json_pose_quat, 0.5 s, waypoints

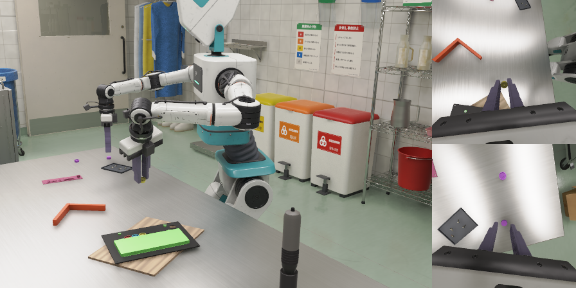R 512 -243 809, 0 0 -100, 0 -100 0, 34. L 397 417 899, 0 -42 -91, -83 -51 24, 20. Base. Camera 458 1838 1400, -20 -94 -27, -98 20 1
{"right": {"position": [0.512, -0.243, 0.809], "rotation": [0.001, -1.000, 0.002, -0.001], "gripper": 0.034}, "left": {"position": [0.397, 0.417, 0.899], "rotation": [0.192, 0.863, -0.456, 0.102], "gripper": 0.020}, "base": [0.000, 0.000, 0.000]}

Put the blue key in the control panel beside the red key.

{"right": {"position": [0.512, -0.243, 0.805], "rotation": [0.002, -1.000, 0.001, -0.002]}, "left": {"position": [0.385, 0.560, 0.842], "rotation": [0.003, 0.787, -0.617, 0.003], "gripper": 0.014}}
